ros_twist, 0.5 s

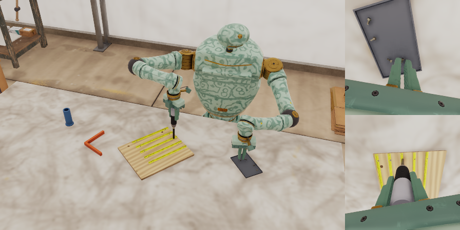R 493 -231 165, 0 1 -100, 56 83 1, 30. L 574 134 34, 1 1 -100, 14 -99 0, 8. Base. Camera 1832 58 1240, -77 -17 -61, -22 98 0

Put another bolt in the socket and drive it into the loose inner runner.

right_twist: {linear: {x: 0.001, y: 0.000, z: 0.000}, angular: {x: 0.00, y: 0.00, z: 0.00}}
right_gripper: {position: 0.021}
left_twist: {linear: {x: -0.019, y: -0.003, z: 0.017}, angular: {x: 0.00, y: 0.00, z: 0.00}}
left_gripper: {position: 0.009}
cmd_vel: {linear: {x: 0.000, y: 0.000}, angular: {z: 0.000}}
